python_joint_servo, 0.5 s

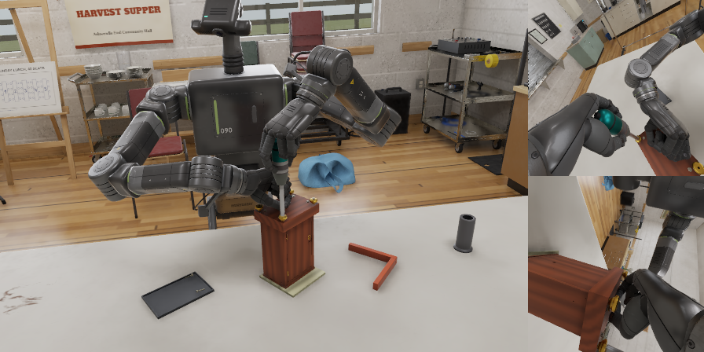R joints 72 24 -66 87 122 -60 -130, 474 87 197, 37 79 -50, -91 42 -1, 0, tips 17 39 105, 19 56 106, 7 44 67, -10 41 60, -22 40 54. L joints 87 24 -47 82 85 -91 -5, 531 56 330, -6 -6 -100, -48 87 -3, 26, tips 16 -27 124, 24 -68 125, 7 -69 125, -10 -43 56, -22 -42 51. Torso joints 246. Base. Camera 1331 -71 654, -91 10 -40, 13 99 -5
right.servo_j([1.258, 0.422, -1.156, 1.521, 2.126, -1.053, -2.276])
right.gripper.move(0.000)
right.move_thumb(0.017, 0.039, 0.105)
right.move_index(0.019, 0.056, 0.106)
right.move_middle(0.007, 0.044, 0.067)
right.move_ring(-0.010, 0.041, 0.060)
right.move_little(-0.022, 0.040, 0.054)
left.servo_j([1.523, 0.410, -0.814, 1.439, 1.487, -1.589, -0.087])
left.gripper.move(0.026)
left.move_thumb(0.016, -0.027, 0.124)
left.move_index(0.024, -0.068, 0.125)
left.move_middle(0.007, -0.069, 0.125)
left.move_ring(-0.010, -0.043, 0.056)
left.move_little(-0.022, -0.042, 0.051)
torso.move(0.246)
base.move(0.000, 0.000, 0.000)

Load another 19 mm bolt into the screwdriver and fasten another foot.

right.servo_j([1.252, 0.422, -1.159, 1.516, 2.123, -1.054, -2.283])
right.move_thumb(0.018, 0.040, 0.105)
right.move_index(0.019, 0.055, 0.106)
right.move_middle(0.006, 0.044, 0.067)
right.move_little(-0.021, 0.040, 0.054)
left.servo_j([1.519, 0.411, -0.817, 1.440, 1.485, -1.588, -0.089])
left.gripper.move(0.009)
left.move_thumb(0.018, -0.054, 0.115)
left.move_index(0.022, -0.054, 0.121)
left.move_middle(0.007, -0.056, 0.121)
